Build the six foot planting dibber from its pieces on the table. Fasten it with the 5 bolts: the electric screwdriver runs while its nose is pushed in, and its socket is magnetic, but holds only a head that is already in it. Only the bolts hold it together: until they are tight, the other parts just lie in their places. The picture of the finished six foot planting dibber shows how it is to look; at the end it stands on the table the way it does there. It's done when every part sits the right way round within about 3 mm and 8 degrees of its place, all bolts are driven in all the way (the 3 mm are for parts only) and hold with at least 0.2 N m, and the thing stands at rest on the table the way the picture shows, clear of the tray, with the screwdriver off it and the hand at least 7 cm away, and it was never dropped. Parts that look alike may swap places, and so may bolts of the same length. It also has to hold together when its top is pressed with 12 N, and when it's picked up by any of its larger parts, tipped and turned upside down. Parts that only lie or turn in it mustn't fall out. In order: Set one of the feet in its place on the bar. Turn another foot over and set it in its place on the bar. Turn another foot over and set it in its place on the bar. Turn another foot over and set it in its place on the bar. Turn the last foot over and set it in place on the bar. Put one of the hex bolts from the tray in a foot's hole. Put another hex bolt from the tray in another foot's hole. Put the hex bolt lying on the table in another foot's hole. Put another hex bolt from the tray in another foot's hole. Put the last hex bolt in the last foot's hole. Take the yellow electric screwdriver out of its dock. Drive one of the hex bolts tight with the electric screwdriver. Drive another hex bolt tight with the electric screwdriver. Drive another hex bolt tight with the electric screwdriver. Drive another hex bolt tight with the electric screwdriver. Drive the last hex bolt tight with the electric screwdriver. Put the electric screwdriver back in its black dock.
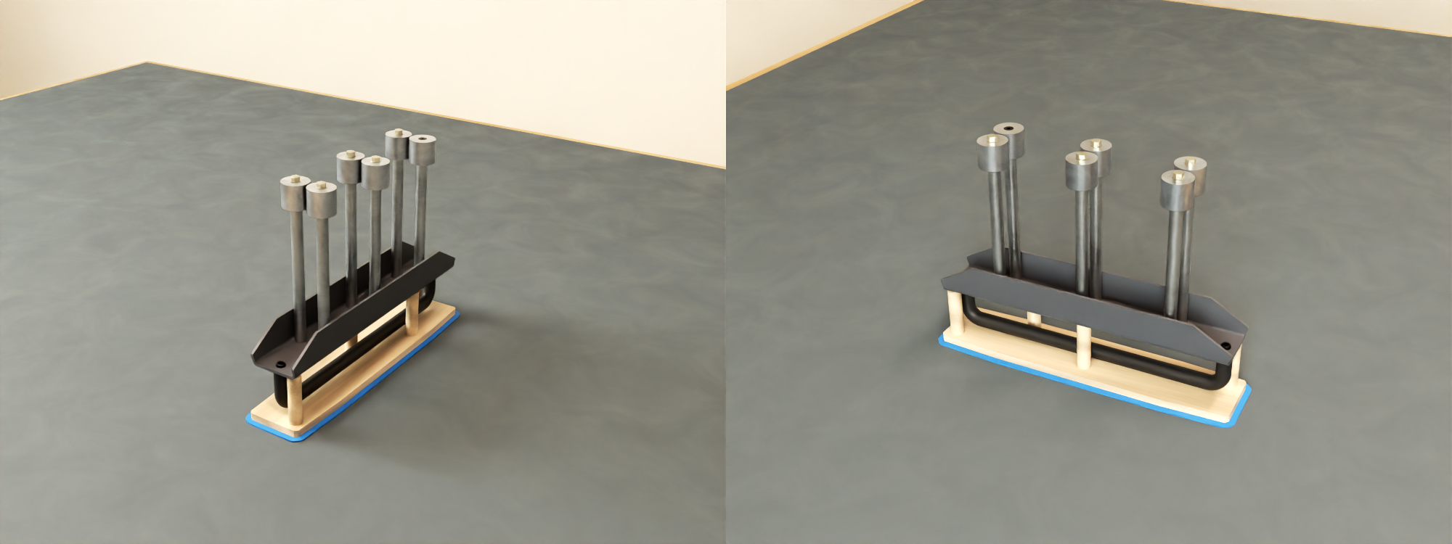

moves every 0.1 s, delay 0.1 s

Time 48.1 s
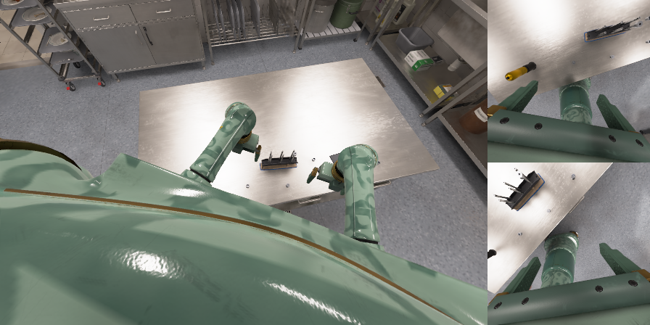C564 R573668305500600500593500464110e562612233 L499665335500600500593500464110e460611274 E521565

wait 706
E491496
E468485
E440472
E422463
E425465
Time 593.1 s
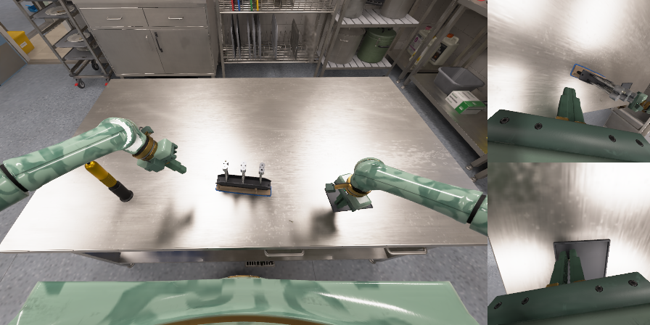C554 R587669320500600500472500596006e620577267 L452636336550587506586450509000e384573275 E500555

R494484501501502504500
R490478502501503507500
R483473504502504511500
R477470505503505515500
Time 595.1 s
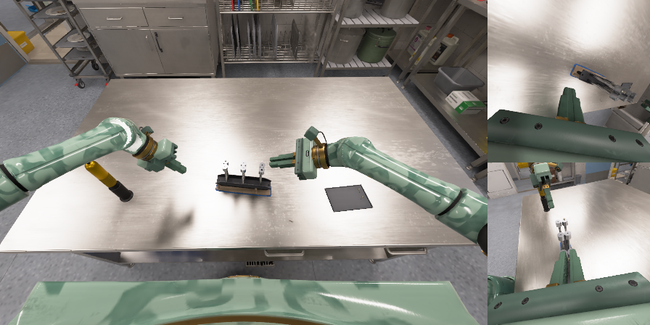C554 R514621337411541522520491598006e609589270 L452636336550587506586450509000e384572275 E500555

R464497507499503518500
R469503506499502517500
R477508504499502514500
R485510502499502510500
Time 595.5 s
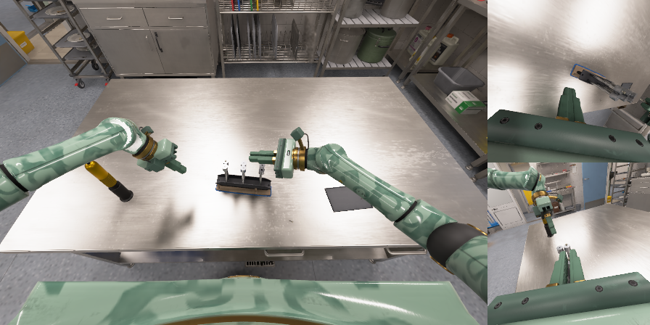C554 R501622340405519524524498597006e594600268 L452636336550587506586450509000e384572275 E500555

R493509500500501505500
R498506499500500503500
R500503499
R500501499500500500500
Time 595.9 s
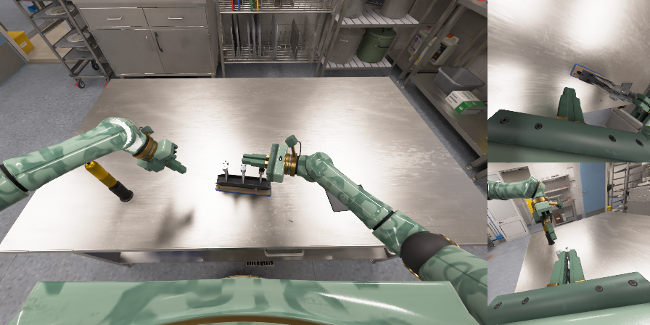C554 R500624340404514524525500597006e590603266 L452636336550587506586450509000e384572275 E500555

hold
hold
R500499500
hold
hold
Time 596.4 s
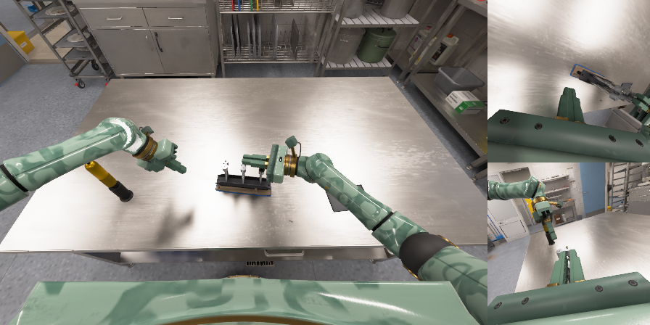C554 R500624340404514524525500597006e590603266 L452636336550587506586450509000e384573275 E500555

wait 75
R500500500499500499500
R499502501498500496500e507493508
R499502502499500495500
R500503501499500496500
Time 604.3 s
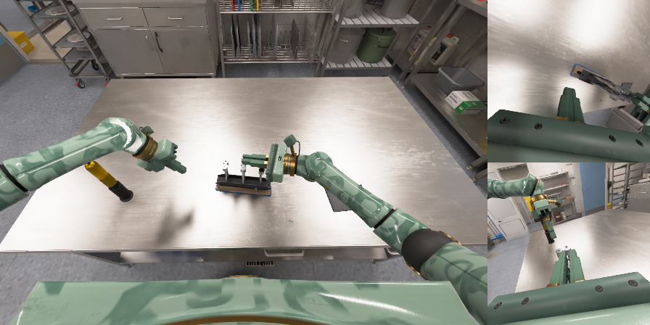C554 R499625341405519524525500597006e592601268 L452636336550587506586450509000e384572275 E500555

R500503500
R500502500
R500500500
hold
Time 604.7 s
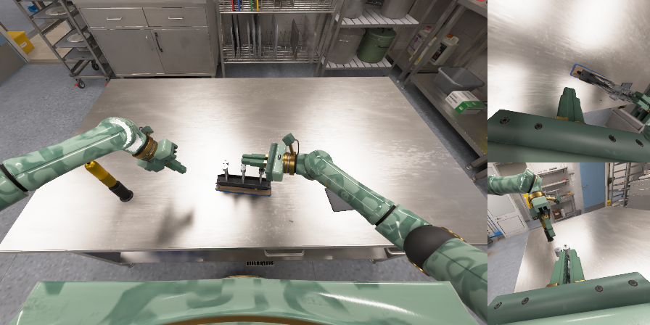C554 R499625341405520524525500597006e592601269 L452636336550587506586450509000e384572275 E500555

hold
hold
hold
hold
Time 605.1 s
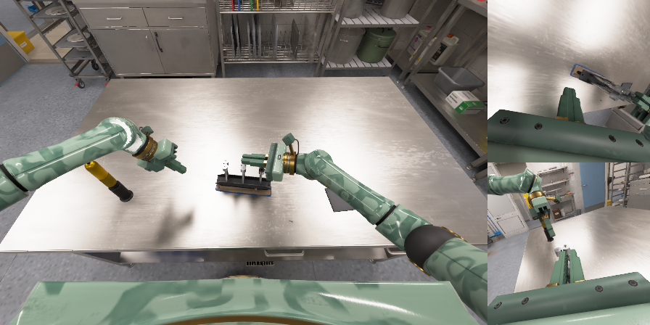C554 R499625341405520524525500597006e592601269 L452636336550587506586450509000e384572275 E500555

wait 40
R499500499
hold
R499499499
hold
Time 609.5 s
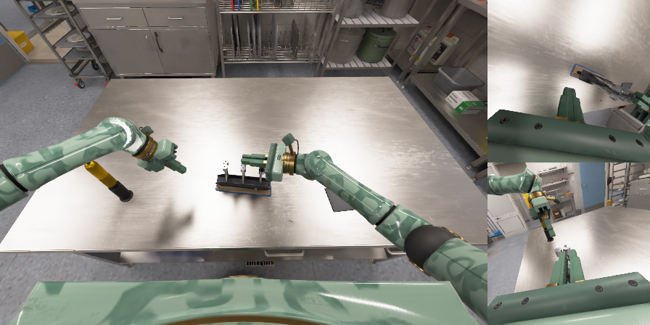C554 R499625340405520524525500597006e592601269 L452636336550587506586450509000e384572275 E500555

R500499499
R500500498
R500501499
R500502500
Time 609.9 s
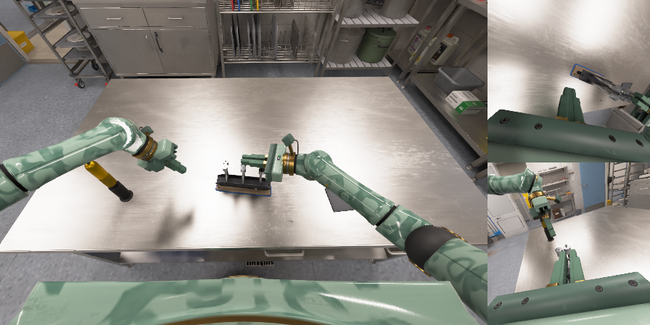C554 R499625340405520524525500597006e592601269 L452636336550587506586450509000e384572275 E500555

hold
R500500500
hold
hold
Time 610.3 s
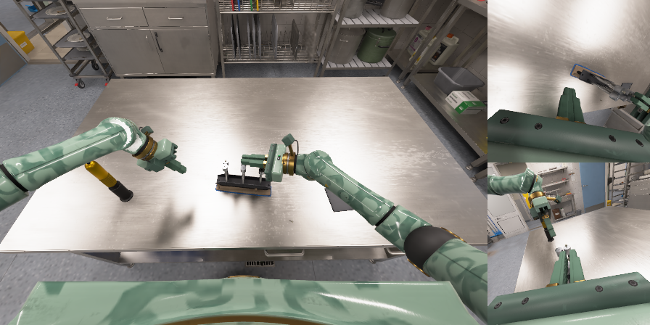C554 R499625340405520524525500597006e592601269 L452636336550587506586450509000e384572275 E500555

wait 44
R501500499
hold
R501500500
hold
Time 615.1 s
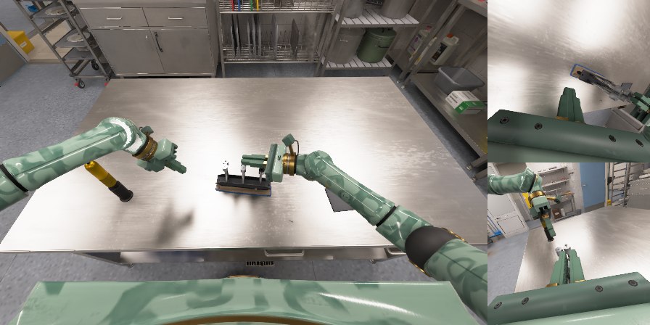C554 R499625340405520524525500597006e592601269 L452636336550587506586450509000e384572275 E500555

R500500500
R500501500
R500502500
R500502500
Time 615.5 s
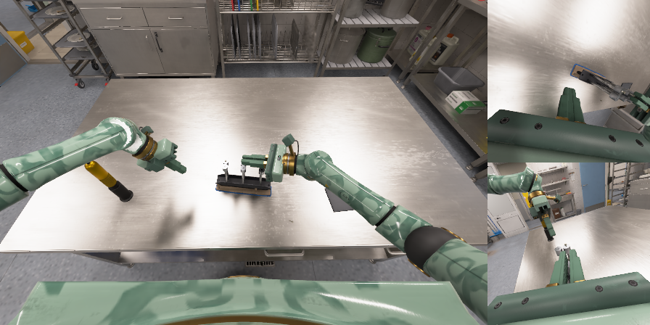C554 R499626340405520524525500597006e592601269 L452636336550587506586450509000e384572275 E500555

hold
R500501500
R500502499
hold
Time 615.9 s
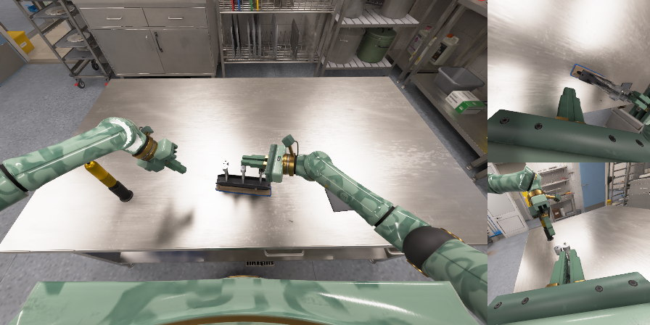C554 R499627340405520524525500597006e591601268 L452636336550587506586450509000e384572275 E500555

hold
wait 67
R499500500500500500515
R499500500500500500508
hold
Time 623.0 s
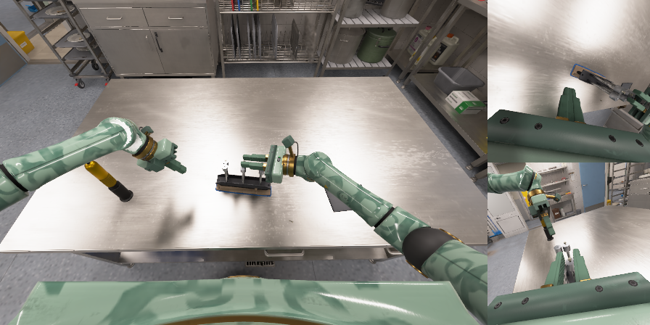C554 R499627340405520524525500597014e591602268 L452636336550587506586450509000e384572275 E500555

R501498500
R503497499
R505493498500500498500
R507489497499500497500
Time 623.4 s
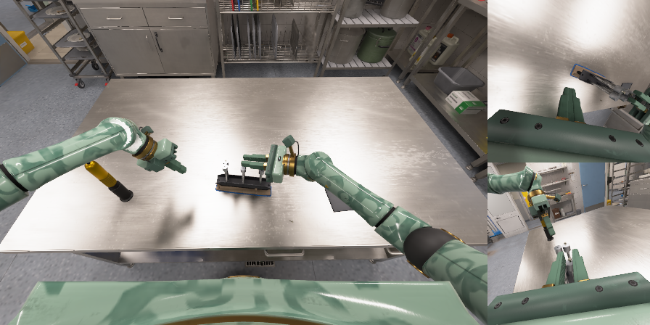C554 R500625340405522524525500597014e593601268 L452636336550587506586450509000e384572275 E500555

R512485495497500494500
R517484492496500492500
R523485488495500488500
R526488484494501485500
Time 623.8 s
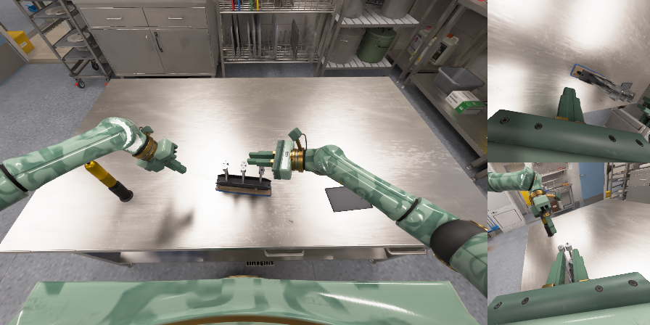C554 R506620337409533523525502597014e605592271 L452636336550587506586450509000e384572275 E500555

R528494481493501483500
R528502478492501483500
R527509477492501482500
R527514477492501482500
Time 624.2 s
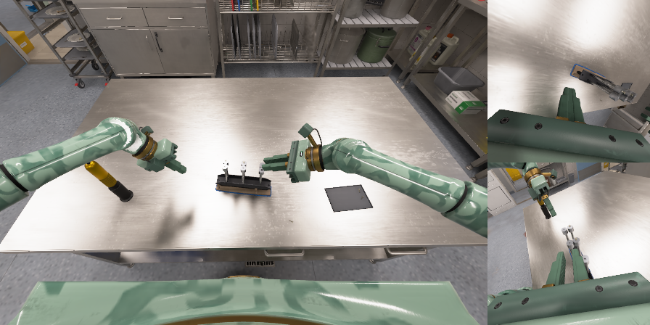C554 R518620328420557521529506596014e617578271 L452636336550587506586450509000e384572275 E500555

R526518478493502482500
R525521478493502482500
R524524477493502481500
R522526477493502482500
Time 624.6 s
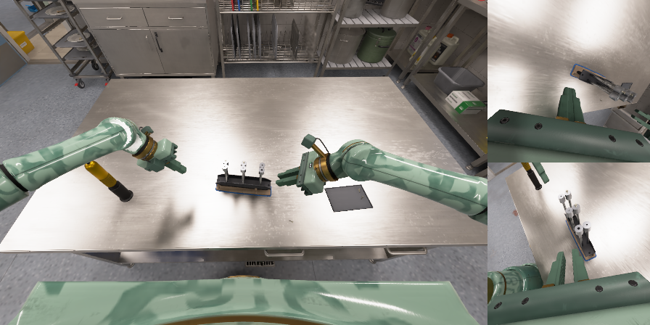C554 R530630318441579516534507594014e621573270 L452636336550587506586450509000e384572275 E500555

R521529478493502482500
R519531479493502482500
R517532480493503481500
R515533481494503481500
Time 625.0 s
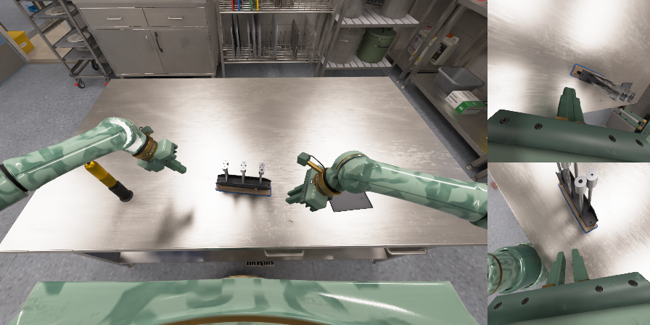C554 R537641311460591510539507592014e620574270 L452636336550587506586450509000e384572275 E500555

R513534484494503481500
R513535487494503481500
R511535490495503483500
R509534493496503484500
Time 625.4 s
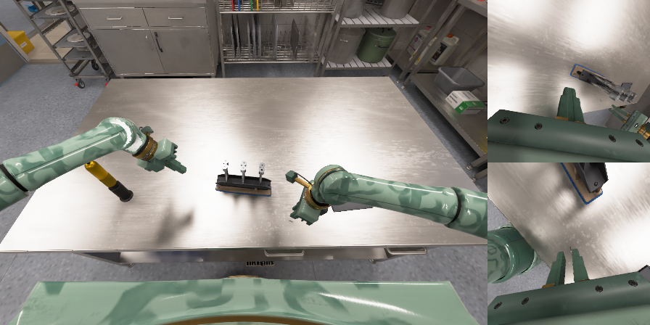C554 R542656305485599504544503590014e613580274 L452636336550587506586450509000e384572275 E500555

R507529495497502487500
R505523497497501490500
R503515498498501494500
R501509499
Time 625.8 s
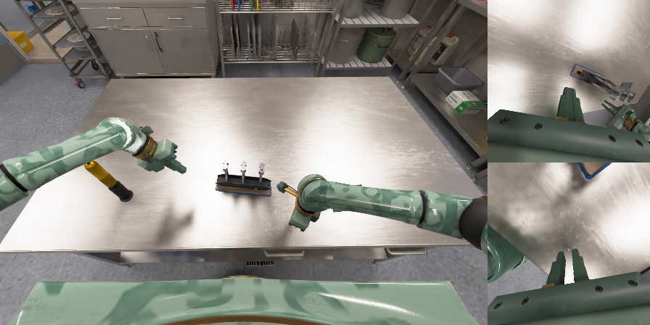C554 R544666304500600500547500589014e607585277 L452636336550587506586450509000e384572275 E500555

hold
R500501500
hold
hold
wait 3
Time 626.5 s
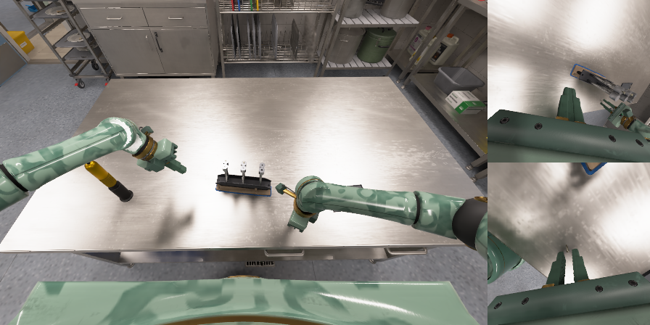C554 R544667304500600500547500588014e606585277 L452636336550587506586450509000e384572275 E500555

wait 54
R501501499
R501503499500501500500
R501504499
R501504500500501500500
R501503500
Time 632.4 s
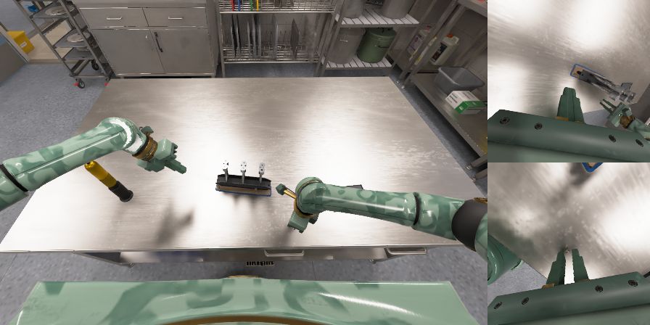C554 R545669304500600500548500588014e606586276 L452636336550587506586450509000e384572275 E500555

R500503500
R500502499
R500502499
R500501499
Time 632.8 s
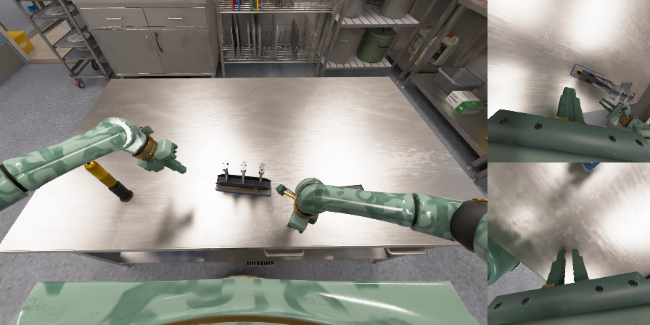C554 R545669304500600500548500588014e606586276 L452636336550587506586450509000e384572275 E500555

R500500499
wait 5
R500499499500500500486
hold
hold
hold
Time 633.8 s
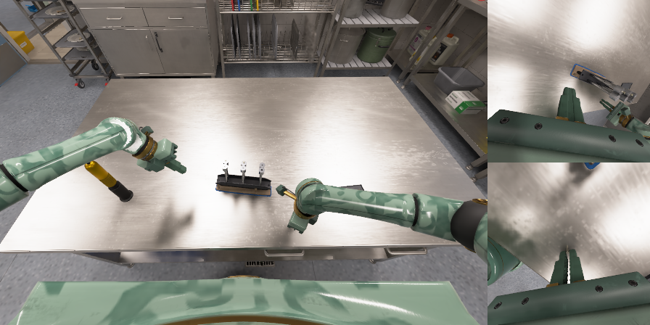C554 R545669304500600500548500588006e606586276 L452636336550587506586450509000e384572275 E500555

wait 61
R500497500
R500493500501499500500
R499489501503497499500
R499486502504494499500
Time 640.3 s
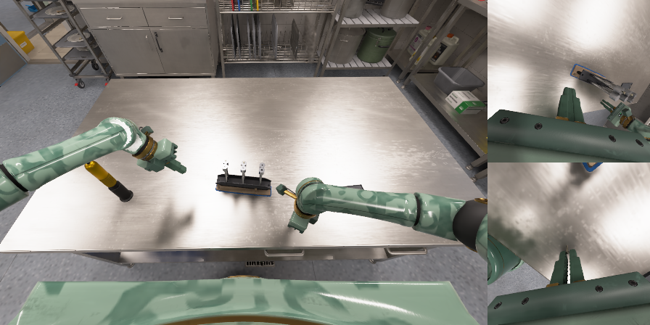C554 R544667304500600502546498589006e607585276 L452636336550587506586450509000e384572275 E500555

R498483503506490498500
R497481504508488498500
R496482505510486497500
R496483507511485496500
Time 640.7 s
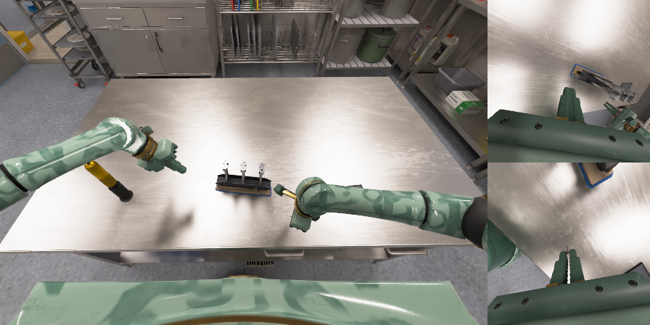C554 R543660305502599513531487594006e608583277 L452636336550587506586450509000e384572275 E500555

R496483508511484495500
R495483508510485495500
R494484508510485494500
R493484509510485494500
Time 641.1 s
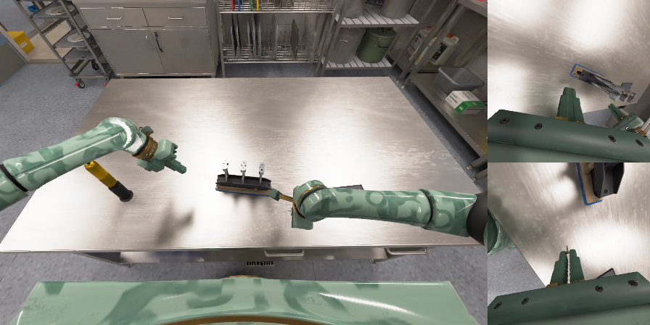C554 R541652309505595530505470595006e608582278 L452636336550587506586450509000e384572275 E500555

R493484509510485493500
R493484509510485492500
R492483510511486492500
R492483511510486492500
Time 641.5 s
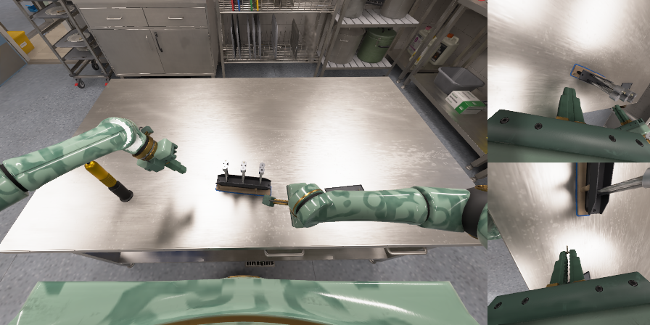C554 R538646313507590543484458589006e605582281 L452636336550587506586450509000e384572275 E500555

R491483512510486491500
R491484512510487490500
R492485511510487489500
R492485511510487489500
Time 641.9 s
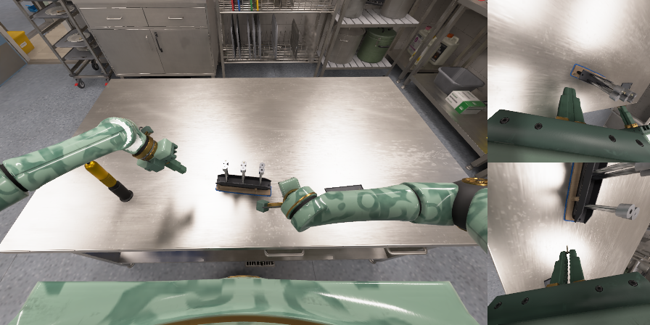C554 R535639318509581558458450576006e601581285 L452636336550587506586450509000e384572275 E500555

R491485510510488489500e488497511
R490485510510488489500
R490485510509489488500
R491485511509489487500
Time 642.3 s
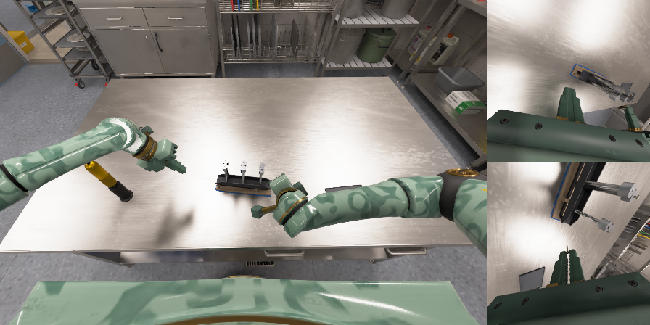C554 R531633322511571569441449562006e596580289 L452636336550587506586450509000e384572275 E500555

R490485511509490487500
R490485511510490486500
R489486511510490486500
R489486511509490486500
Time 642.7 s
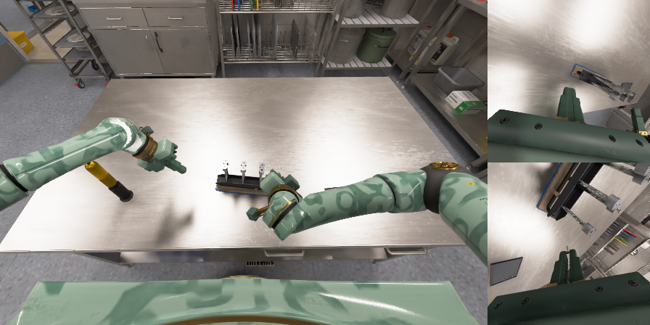C554 R527627327513559580423455545006e590580293 L452636336550587506586450509000e384573275 E500555

R489487512509491485500
R489487513509492485500
R489488513509493485500e483494511
R489489513509493485500
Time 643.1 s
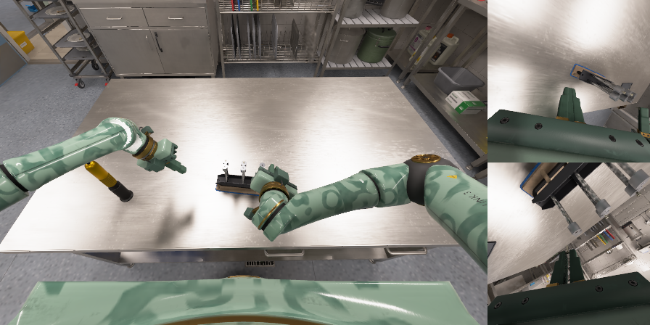C554 R522622333514545588410469530006e584578297 L452636336550587506586450509000e384572275 E500555

R489492513509494484500
R489495512509494484500
R489500510508495485500
R491504508508496486500
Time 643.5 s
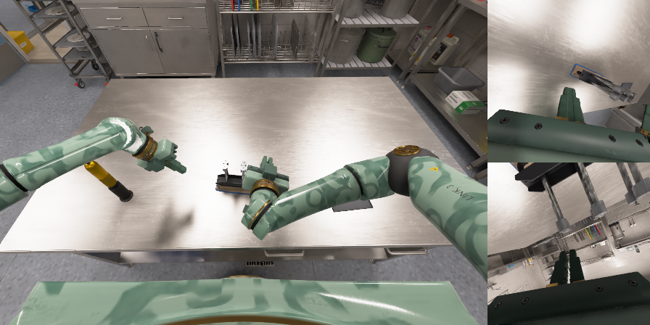C554 R517620338515528595402489519006e576577299 L452636336550587506586450509000e384572275 E500555

R494508505506496488500
R497510503504497491500
R499509502502499495500
R500507500501499498500
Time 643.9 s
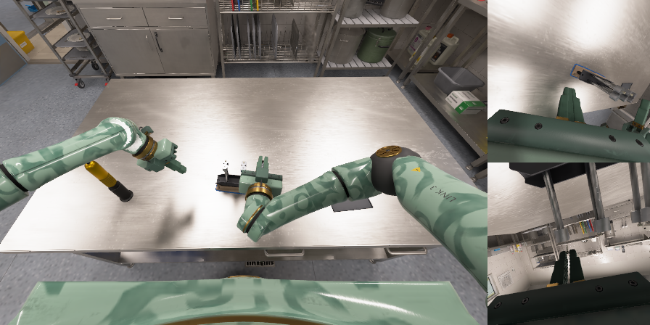C554 R516624340515521597401499515006e571579300 L452636336550587506586450509000e384572275 E500555

hold
hold
hold
hold
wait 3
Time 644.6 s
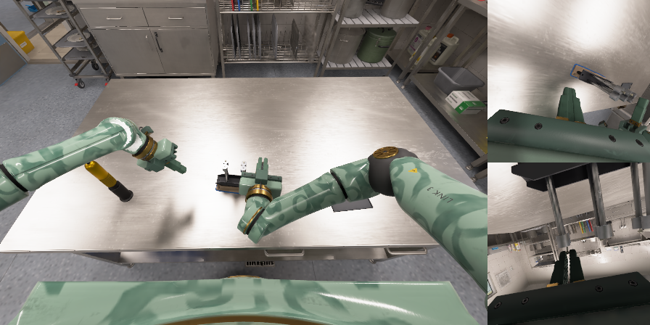C554 R516625340514521597401499515006e571579300 L452636336550587506586450509000e384572275 E500555

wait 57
R500500500
R500501501497500501500
R500502501494500502500e501491505
R500502501495500503500
R500502500497500502500
hold
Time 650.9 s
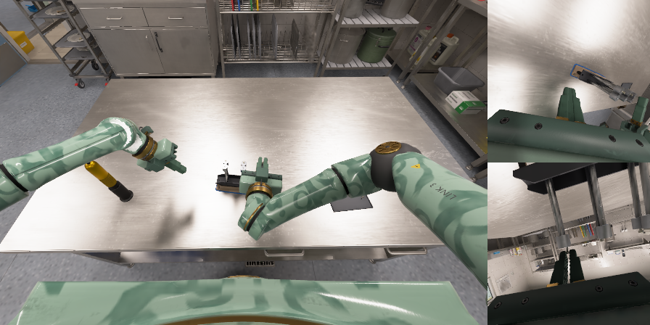C554 R516626340513527595401497515006e571576301 L452636336550587506586450509000e384572275 E500555

R500502499
R500503499
R500500500
R500500499
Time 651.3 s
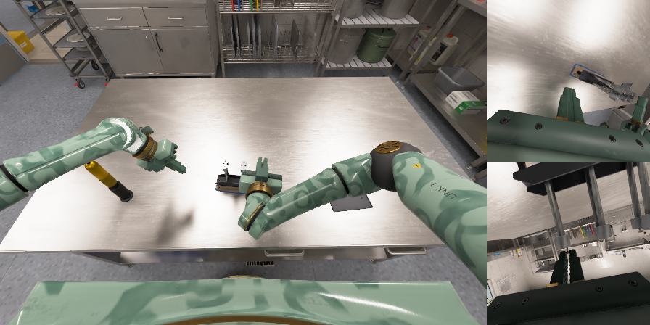C554 R516626340513527595401497515006e571576301 L452636336550587506586450509000e384573275 E500555

hold
hold
hold
hold
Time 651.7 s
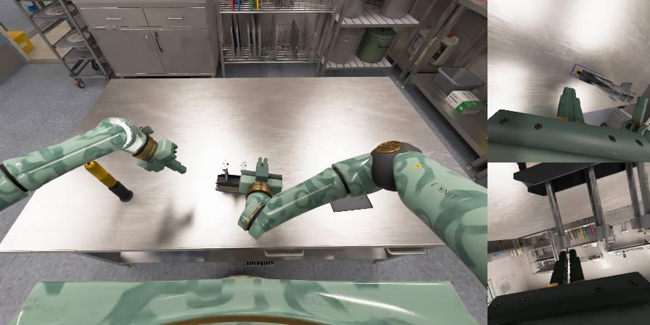C554 R516626340513528595401497515006e571576301 L452636336550587506586450509000e384572275 E500555

hold
hold
hold
hold
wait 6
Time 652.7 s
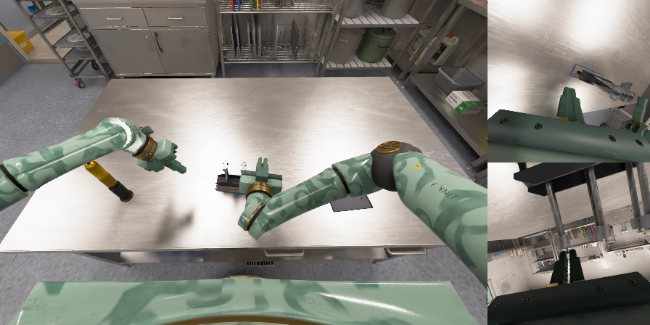C554 R516626340513528595401497515006e571576301 L452636336550587506586450509000e384572275 E500555

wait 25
R501500499
hold
R500500500
R500500500
R500501500
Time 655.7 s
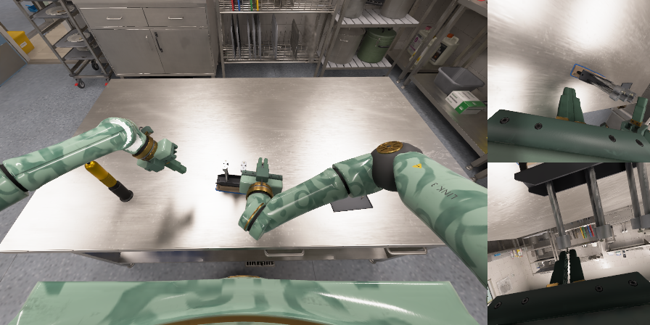C554 R516626340513528595401497515006e571576301 L452636336550587506586450509000e384572275 E500555

R500502500
R500503500
R500500499
hold
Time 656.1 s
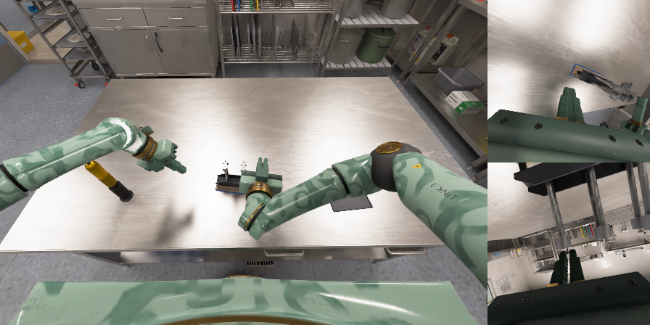C554 R516626340513527595401497515006e571577301 L452636336550587506586450509000e384573275 E500555

hold
hold
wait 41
R500501499
R500502499
